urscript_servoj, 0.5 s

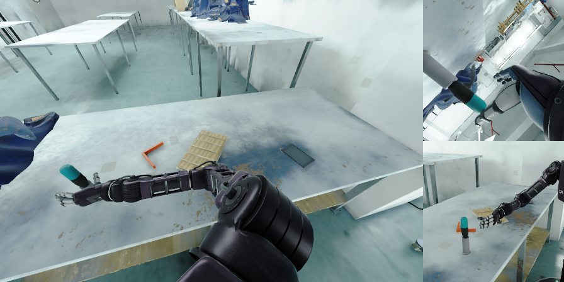R joints 30 33 -49 102 -10 -19 -39, 596 -51 180, 100 -8 -3, 8 100 -6, 81, tips 13 -10 103, 18 89 104, 4 90 105, -11 90 102, -23 85 87. Torso joints 666. Base. Head -59 44. Camera 93 -72 631, 37 -61 -70, -85 -52 0
servoj([0.5245, 0.5709, -0.8480, 1.7826, -0.1713, -0.3258, -0.6787])
rq_move(0)
set_thumb([0.013, -0.010, 0.103])
set_index([0.018, 0.089, 0.104])
set_middle([0.004, 0.090, 0.105])
set_ring([-0.011, 0.090, 0.102])
set_little([-0.023, 0.085, 0.087])
set_torso([0.666])
set_base([0.000, 0.000, 0.0000])
set_head([-1.0236, 0.7747])

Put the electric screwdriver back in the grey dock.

halt
